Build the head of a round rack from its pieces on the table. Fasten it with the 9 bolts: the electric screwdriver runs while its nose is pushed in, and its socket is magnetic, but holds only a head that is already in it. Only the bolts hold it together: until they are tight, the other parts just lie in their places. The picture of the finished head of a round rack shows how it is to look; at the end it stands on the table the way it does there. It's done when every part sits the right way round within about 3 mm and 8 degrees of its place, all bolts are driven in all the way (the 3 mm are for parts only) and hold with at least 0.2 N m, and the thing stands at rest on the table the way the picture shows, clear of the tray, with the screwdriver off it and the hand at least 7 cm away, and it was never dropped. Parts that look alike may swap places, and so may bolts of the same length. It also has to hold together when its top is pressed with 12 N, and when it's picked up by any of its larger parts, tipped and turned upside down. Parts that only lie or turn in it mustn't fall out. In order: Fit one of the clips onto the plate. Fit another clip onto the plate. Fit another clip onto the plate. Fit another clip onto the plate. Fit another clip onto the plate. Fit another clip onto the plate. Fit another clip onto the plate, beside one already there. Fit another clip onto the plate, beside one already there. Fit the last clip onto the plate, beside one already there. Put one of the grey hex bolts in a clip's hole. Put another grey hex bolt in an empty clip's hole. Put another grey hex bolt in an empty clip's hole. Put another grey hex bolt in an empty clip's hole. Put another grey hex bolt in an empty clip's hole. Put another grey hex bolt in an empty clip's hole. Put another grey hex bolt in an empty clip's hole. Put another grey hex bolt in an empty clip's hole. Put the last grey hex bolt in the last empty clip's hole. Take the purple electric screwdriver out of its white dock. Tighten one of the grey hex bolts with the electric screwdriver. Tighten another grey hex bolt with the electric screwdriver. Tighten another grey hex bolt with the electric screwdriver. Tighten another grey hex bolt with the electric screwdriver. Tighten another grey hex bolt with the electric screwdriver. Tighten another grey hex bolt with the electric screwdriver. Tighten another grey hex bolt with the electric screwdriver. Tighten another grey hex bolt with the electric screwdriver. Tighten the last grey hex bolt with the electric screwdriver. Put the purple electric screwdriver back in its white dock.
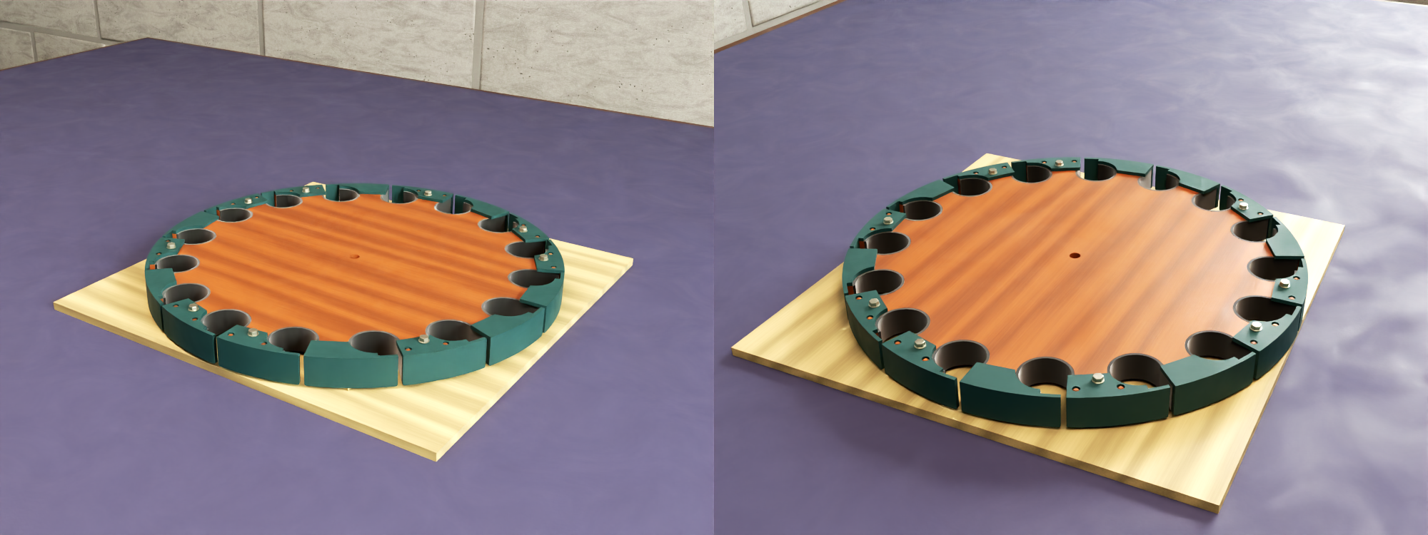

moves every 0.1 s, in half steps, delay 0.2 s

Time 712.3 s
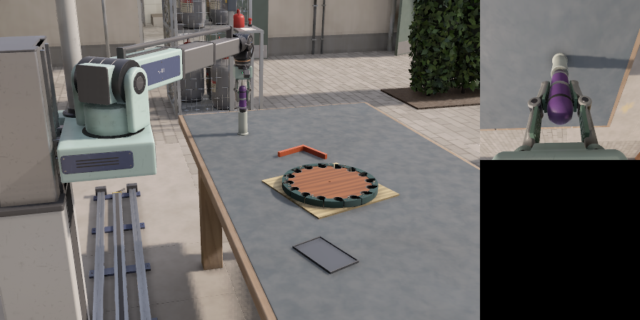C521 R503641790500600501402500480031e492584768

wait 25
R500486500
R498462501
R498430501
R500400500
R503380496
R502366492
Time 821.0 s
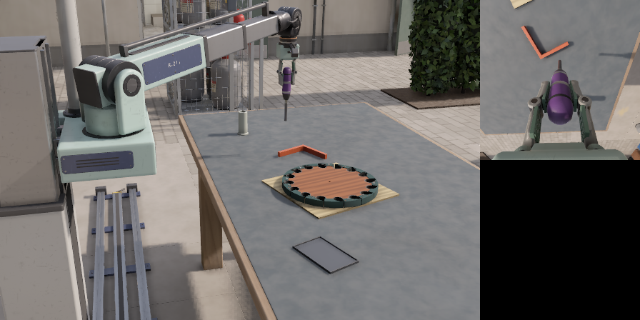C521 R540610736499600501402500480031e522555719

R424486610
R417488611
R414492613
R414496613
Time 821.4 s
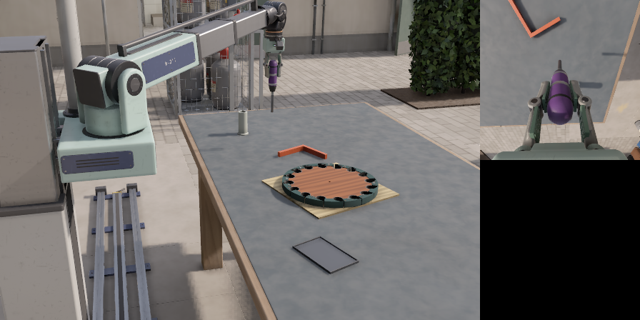C521 R528607754499600501402500480031e512553736

R418498616
R421502614
R425510609
R433520598
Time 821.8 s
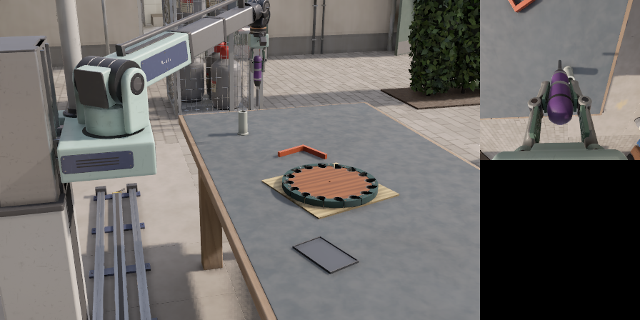C521 R514606773499600501402500480031e501553754

R450534571
R469540544
R487530518
R496516505
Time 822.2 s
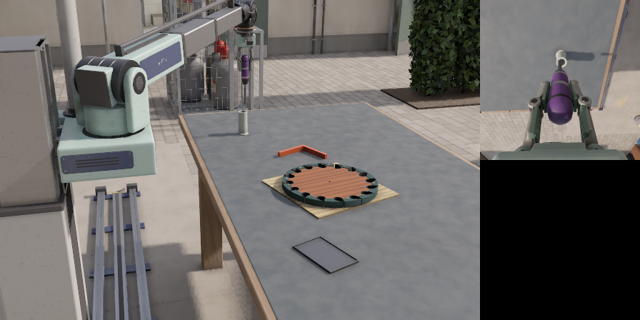C521 R504610788499600501402500480031e493557766

hold
hold
R500498500
hold
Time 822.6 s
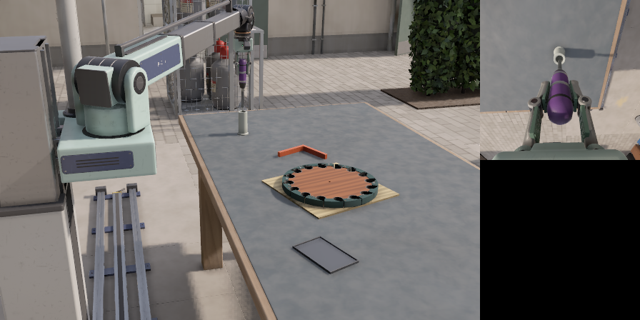C521 R503614790499600502402499480031e492559767

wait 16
R500502500
R502512499498500501500
R503530501
R503552501
R500568500
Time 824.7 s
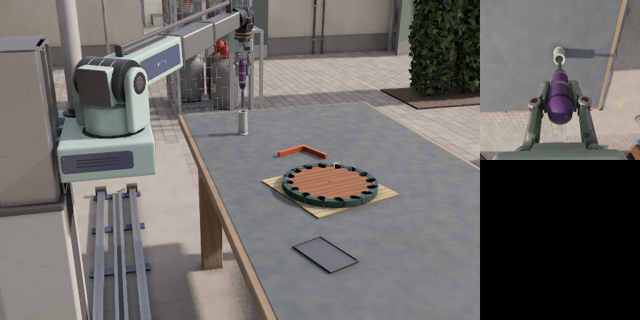C521 R503616790499600501402499480031e493561767

R500576500
R499578498
R500578500
R499570498
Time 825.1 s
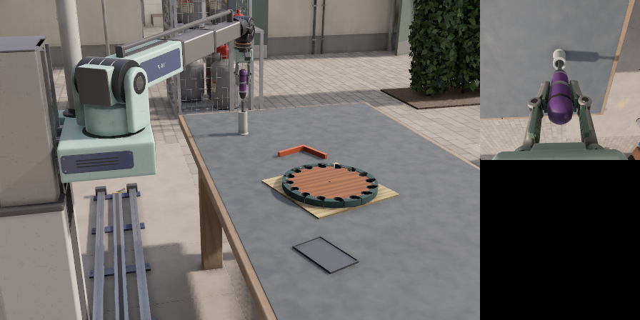C521 R504627790499600501402499480031e493571768

R500552500
R500534500
R500522500
R500518500
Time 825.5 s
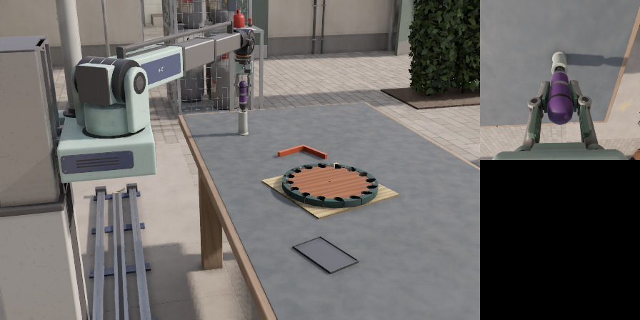C521 R504638790499600501402499480031e493580767

R500518500
R500514500
R499510498
hold
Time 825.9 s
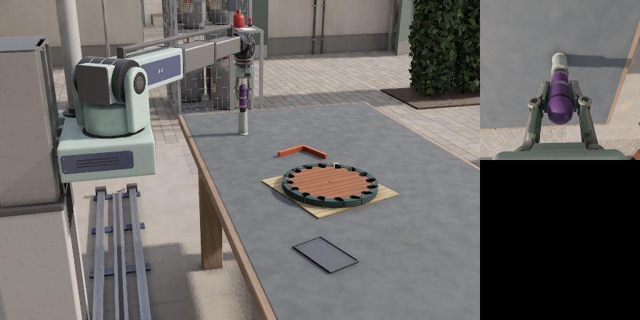C521 R504641790499600501402499480031e493583768

hold
hold
R500500500
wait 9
R500502500500500500518
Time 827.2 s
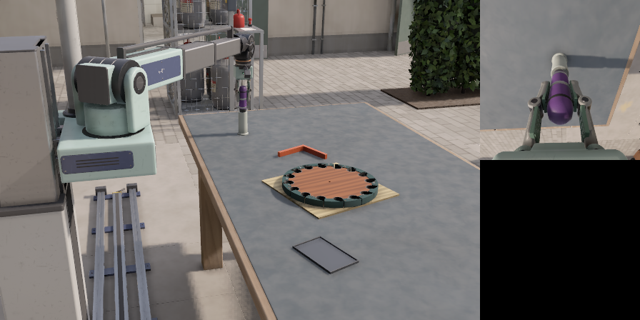C521 R503641790499600501402499480031e493584767

R500500500
R500498500
R500488500
R500476500
R500456500
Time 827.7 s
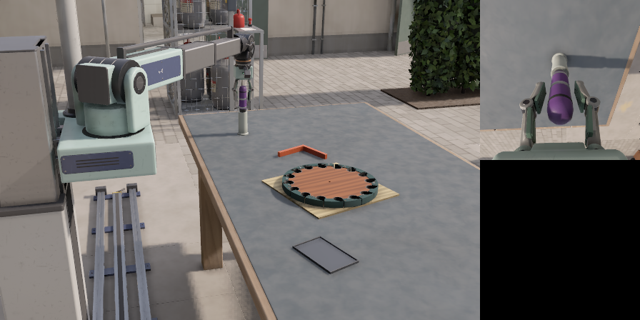C521 R503641790499600501402499480049e493583767

R500440500
R500422500
R500412500
R500414500
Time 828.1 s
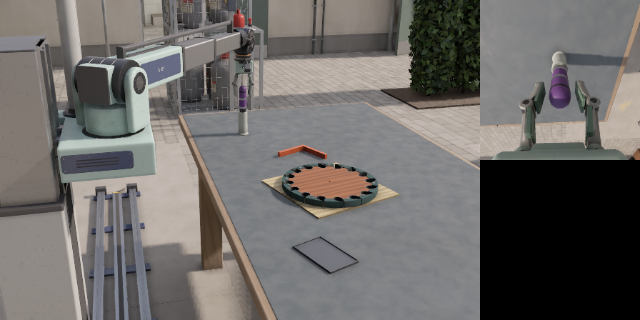C521 R503632790499600501402499480050e493576767

R500424500
R500442500
R500460500
R500478500
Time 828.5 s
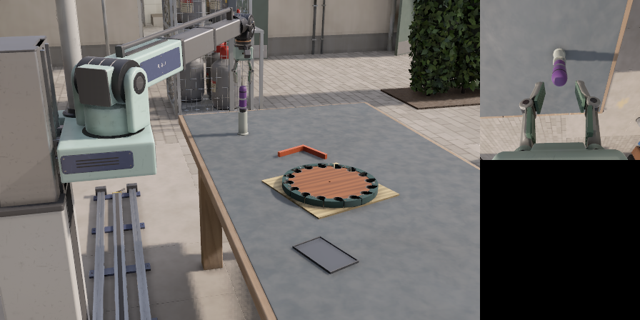C521 R503619790499600501402499480050e493564767

R500490500
hold
hold
hold
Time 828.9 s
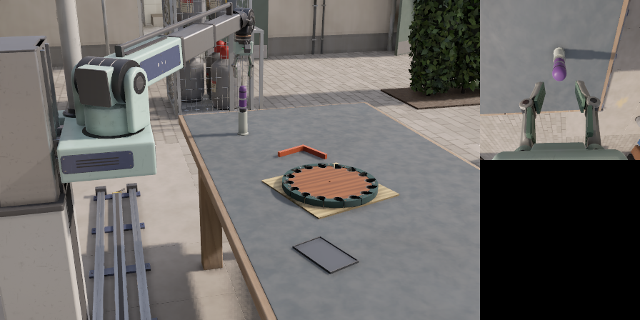C521 R503616790499600501402499480050e493561767

hold
hold
hold
hold
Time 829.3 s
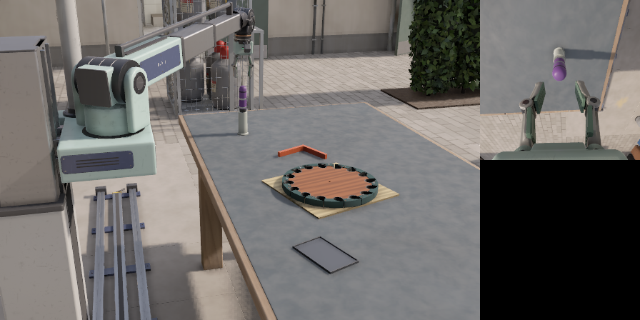C521 R503616790499600501402499480050e493561767

hold
hold
hold
hold
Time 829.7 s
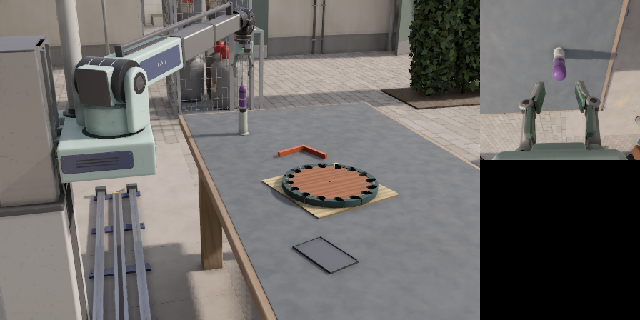C521 R503616790499600501402499480050e493561767

done
